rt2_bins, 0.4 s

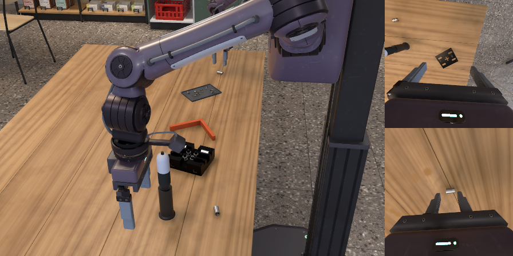R 351 -680 59, 0 0 -100, -94 33 0, 42. L 376 558 302, 0 0 -100, 0 100 0, 110. Base. Camera 144 1197 896, 15 -83 -53, -99 -17 -3

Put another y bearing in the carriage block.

0 126 131 117 128 128 130 170 128 128 128 128 128 128 0 128 128 128
